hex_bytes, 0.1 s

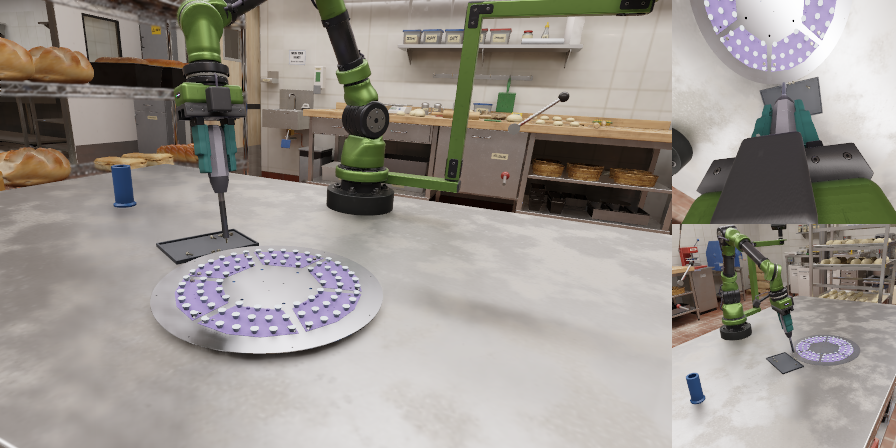R -187 114 644, 13 98 -16, -79 0 -62, 30. Camera 263, 2 30 95, 100 -5 0

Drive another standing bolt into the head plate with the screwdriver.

7FF8017F4800800800FF4
